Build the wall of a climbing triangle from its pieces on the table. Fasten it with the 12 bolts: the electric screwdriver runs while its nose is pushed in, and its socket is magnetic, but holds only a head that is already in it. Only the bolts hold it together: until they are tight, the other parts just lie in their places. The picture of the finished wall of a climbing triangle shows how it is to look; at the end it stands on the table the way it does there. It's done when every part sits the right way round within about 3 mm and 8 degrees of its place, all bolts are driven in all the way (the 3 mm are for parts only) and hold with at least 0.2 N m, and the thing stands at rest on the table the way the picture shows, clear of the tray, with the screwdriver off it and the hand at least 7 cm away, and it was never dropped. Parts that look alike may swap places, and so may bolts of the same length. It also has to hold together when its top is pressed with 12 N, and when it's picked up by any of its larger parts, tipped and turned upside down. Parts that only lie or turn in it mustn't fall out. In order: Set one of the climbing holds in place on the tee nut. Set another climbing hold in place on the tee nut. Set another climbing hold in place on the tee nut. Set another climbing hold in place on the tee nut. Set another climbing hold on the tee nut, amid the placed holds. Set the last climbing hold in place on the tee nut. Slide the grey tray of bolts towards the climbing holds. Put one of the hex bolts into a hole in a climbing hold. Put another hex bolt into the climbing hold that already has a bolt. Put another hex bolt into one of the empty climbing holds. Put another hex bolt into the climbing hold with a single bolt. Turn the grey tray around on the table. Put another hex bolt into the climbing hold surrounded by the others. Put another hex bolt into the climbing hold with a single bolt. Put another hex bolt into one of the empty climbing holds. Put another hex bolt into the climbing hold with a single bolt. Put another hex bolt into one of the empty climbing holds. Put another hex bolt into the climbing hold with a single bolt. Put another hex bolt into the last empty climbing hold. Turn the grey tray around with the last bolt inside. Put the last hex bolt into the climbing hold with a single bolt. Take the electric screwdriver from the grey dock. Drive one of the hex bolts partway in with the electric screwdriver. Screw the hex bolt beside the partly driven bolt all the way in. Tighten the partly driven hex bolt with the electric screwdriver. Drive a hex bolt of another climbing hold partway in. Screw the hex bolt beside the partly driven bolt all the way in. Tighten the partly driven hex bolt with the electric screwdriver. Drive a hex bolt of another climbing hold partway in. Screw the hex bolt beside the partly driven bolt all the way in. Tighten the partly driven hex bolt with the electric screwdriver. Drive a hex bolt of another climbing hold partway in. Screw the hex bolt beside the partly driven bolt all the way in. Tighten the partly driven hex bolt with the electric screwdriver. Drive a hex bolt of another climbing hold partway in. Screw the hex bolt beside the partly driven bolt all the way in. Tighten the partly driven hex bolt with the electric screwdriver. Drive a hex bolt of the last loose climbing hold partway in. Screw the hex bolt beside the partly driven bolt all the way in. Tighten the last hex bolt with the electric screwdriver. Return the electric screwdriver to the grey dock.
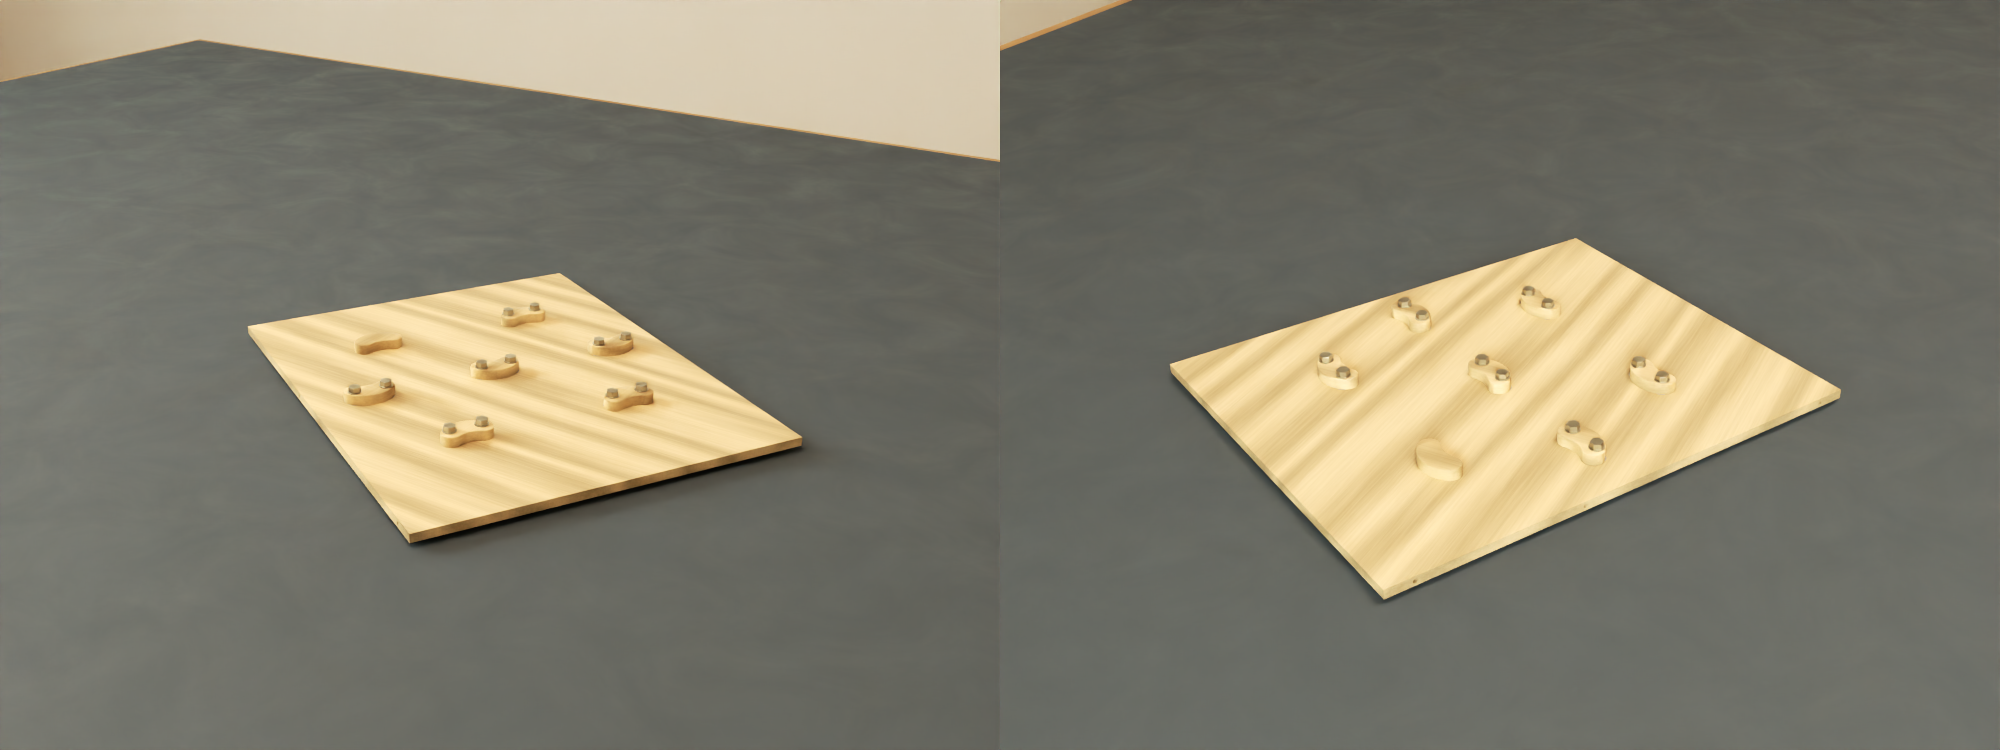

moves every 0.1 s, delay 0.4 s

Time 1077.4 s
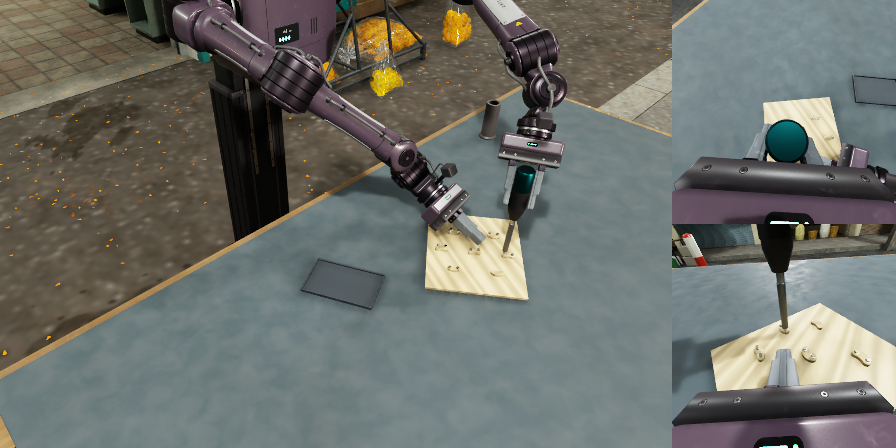C540 R577692464569547445438500422000e478603471 L585658451480582446406500535035e571582559

L500502501
L500503500
L500505500
L499507500
L499508500
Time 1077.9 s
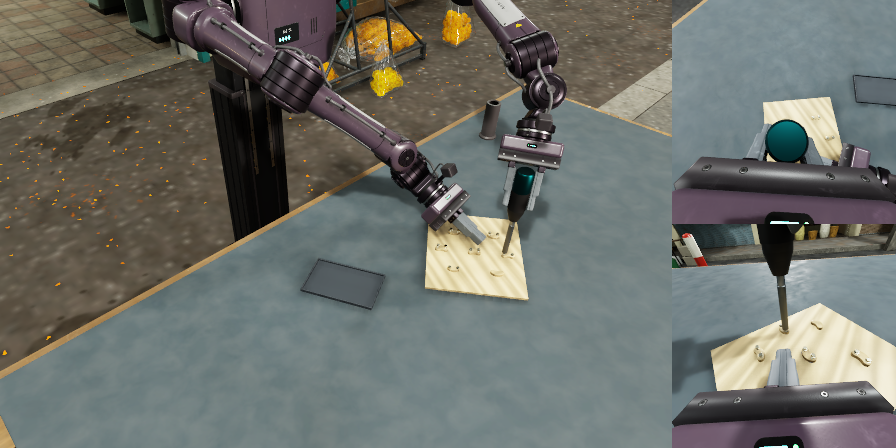C540 R577692464569547445438500422000e479603471 L585659451480582446406500535035e571583559

hold
L499506501
hold
hold
hold
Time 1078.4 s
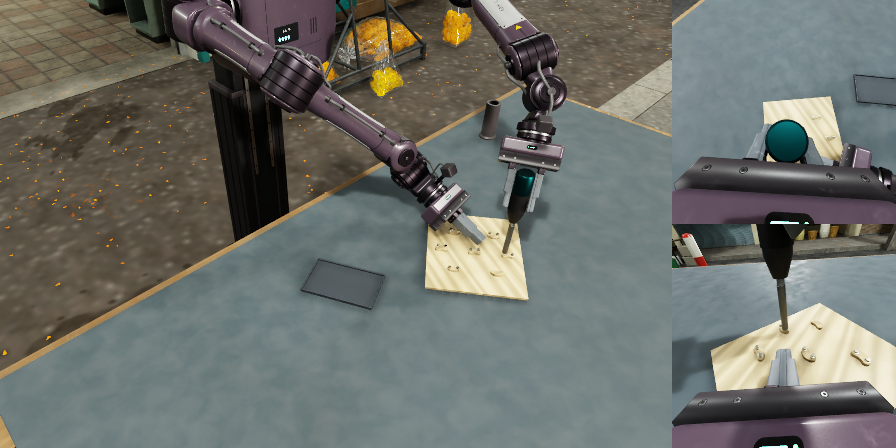C540 R577692464569547445438500422000e479603471 L585660451480582446406500535035e570584558

hold
hold
L498504501
hold
hold
